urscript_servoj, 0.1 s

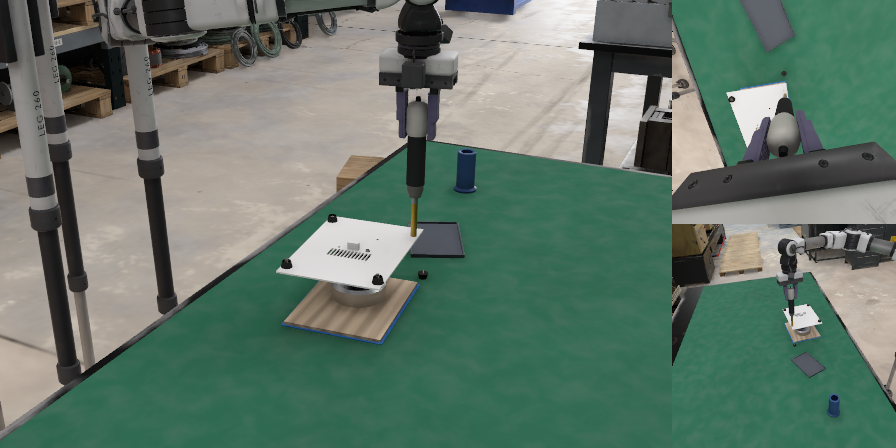R joints 44 100 -87 73 -81 95 -70, 848 -65 271, 1 1 -100, 98 18 1, 33. Torso joints 668. Base. Camera 1331 -1240 670, -43 81 -40, 88 47 -1
servoj([0.7597, 1.7494, -1.5256, 1.2779, -1.4092, 1.6540, -1.2236])
rq_move(178)
set_torso([0.668])
set_base([0.000, 0.000, 0.0000])

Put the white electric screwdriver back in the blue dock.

servoj([0.7557, 1.7449, -1.5313, 1.2720, -1.4120, 1.6515, -1.2260])
rq_move(254)
set_base([0.000, 0.000, -0.0001])
